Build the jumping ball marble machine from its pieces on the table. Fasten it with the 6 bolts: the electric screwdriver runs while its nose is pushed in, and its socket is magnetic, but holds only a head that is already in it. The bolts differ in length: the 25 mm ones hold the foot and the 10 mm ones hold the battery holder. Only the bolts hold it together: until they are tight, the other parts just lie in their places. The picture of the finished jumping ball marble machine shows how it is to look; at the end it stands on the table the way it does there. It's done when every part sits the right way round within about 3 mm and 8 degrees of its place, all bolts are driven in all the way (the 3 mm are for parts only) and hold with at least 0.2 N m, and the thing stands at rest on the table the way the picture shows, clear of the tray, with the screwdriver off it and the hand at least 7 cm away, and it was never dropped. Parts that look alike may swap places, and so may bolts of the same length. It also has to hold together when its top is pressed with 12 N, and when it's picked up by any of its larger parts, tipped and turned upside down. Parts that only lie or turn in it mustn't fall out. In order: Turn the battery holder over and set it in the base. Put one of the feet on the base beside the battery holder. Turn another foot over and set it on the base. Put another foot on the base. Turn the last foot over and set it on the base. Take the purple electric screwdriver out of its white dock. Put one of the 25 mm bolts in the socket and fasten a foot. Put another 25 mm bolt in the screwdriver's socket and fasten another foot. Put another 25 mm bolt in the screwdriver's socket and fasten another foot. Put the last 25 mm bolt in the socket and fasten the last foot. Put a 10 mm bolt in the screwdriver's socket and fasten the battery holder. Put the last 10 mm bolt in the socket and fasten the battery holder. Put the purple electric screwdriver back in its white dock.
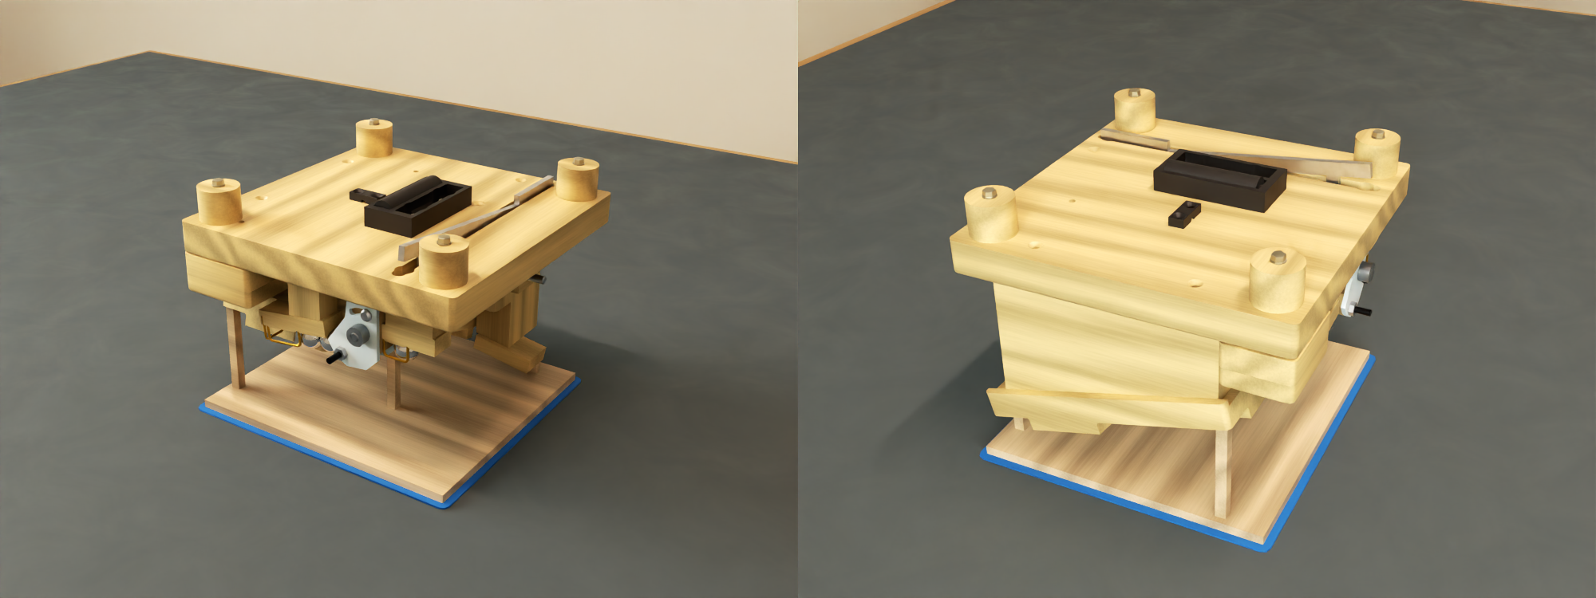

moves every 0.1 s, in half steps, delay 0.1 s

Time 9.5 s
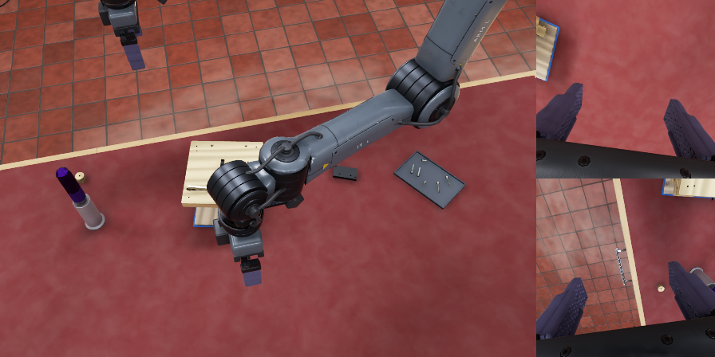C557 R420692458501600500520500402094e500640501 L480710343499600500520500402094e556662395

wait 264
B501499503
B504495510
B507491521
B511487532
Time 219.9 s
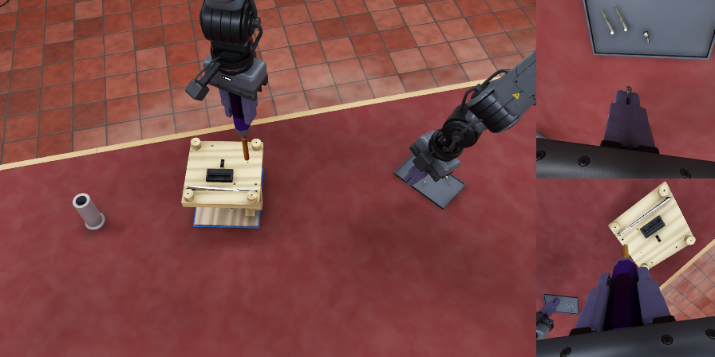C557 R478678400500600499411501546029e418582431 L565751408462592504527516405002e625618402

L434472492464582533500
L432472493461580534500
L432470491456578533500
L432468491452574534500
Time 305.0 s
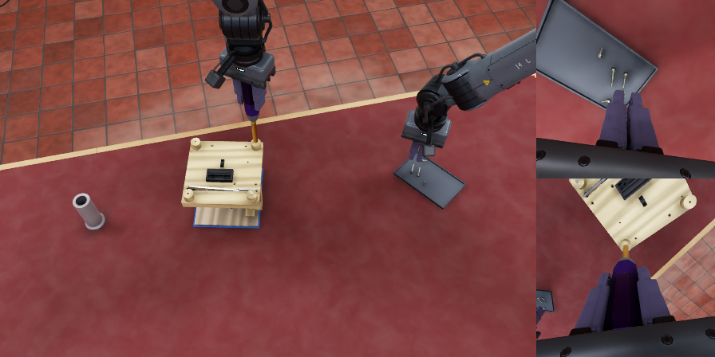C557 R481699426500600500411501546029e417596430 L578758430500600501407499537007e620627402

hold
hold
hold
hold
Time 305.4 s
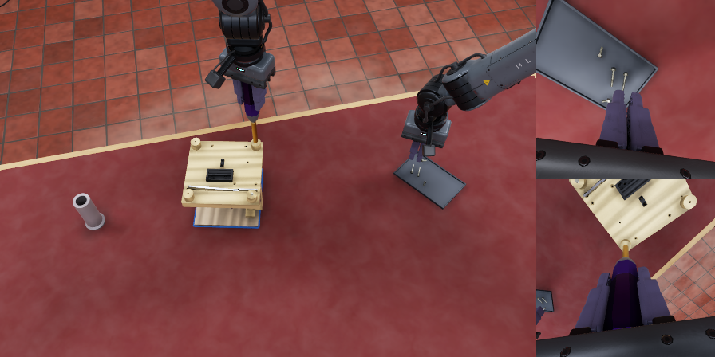C557 R481699426500600500411501546029e417596430 L578758430500600501407499537007e620627402

R500508500
hold
hold
hold
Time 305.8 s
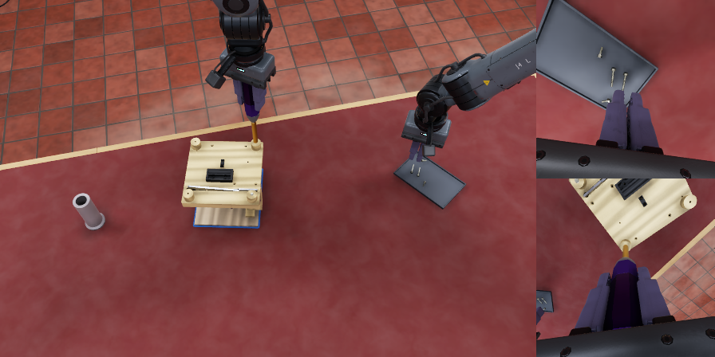C557 R481699426500600500411500546029e417597430 L578758430500600501407499537007e620627402

R498508501
hold
hold
hold
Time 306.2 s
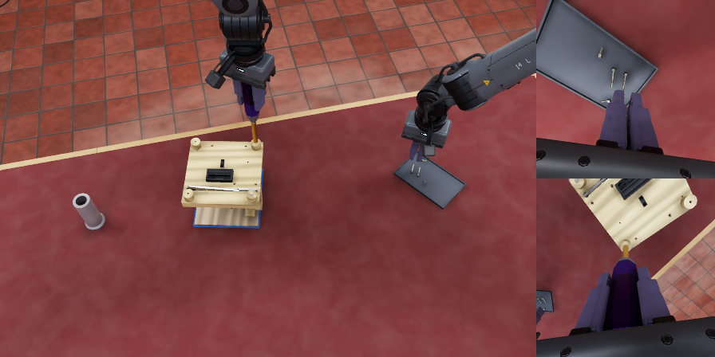C557 R481699426500600499411501546029e417597430 L578758430500600501407499537007e620627402

hold
hold
hold
hold
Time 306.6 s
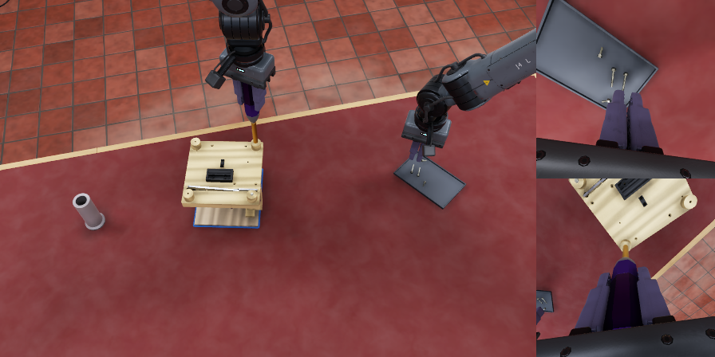C557 R481699426500600499411501546029e417597430 L578758430500600501407499537007e620627402

hold
hold
R499506498
hold
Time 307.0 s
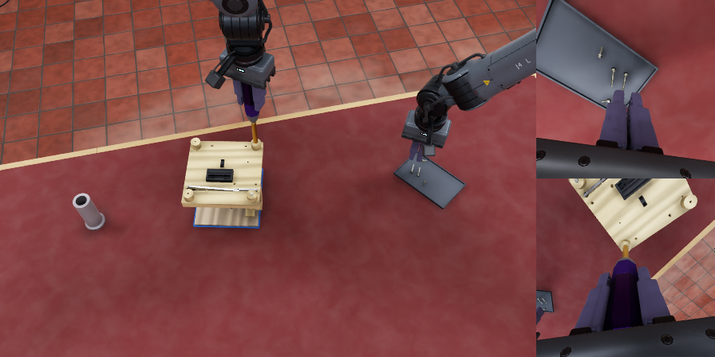C557 R481699426500600499411501546029e417597430 L578758430500600501407499537007e620627402

R499508498
hold
hold
hold
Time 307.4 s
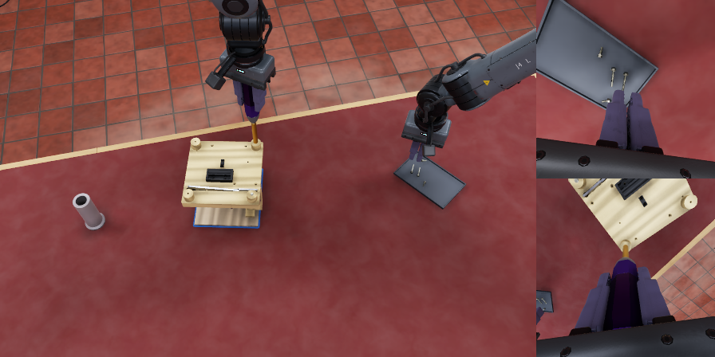C557 R481700426500600500411501546029e417597430 L578758430500600501407499537007e620627402

hold
hold
hold
R499508498
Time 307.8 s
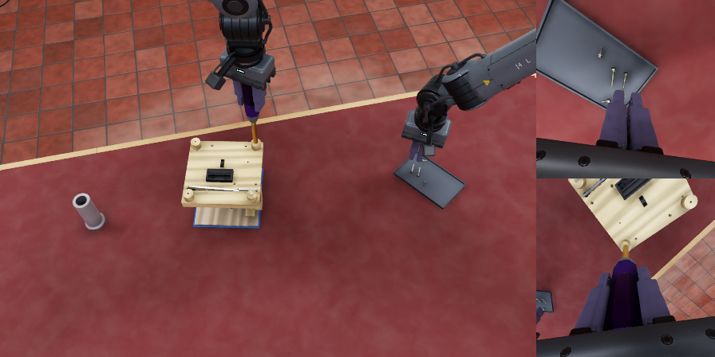C557 R481700426500600500411501546029e417597430 L578758430500600501407499537007e620627402

hold
hold
hold
R499508498
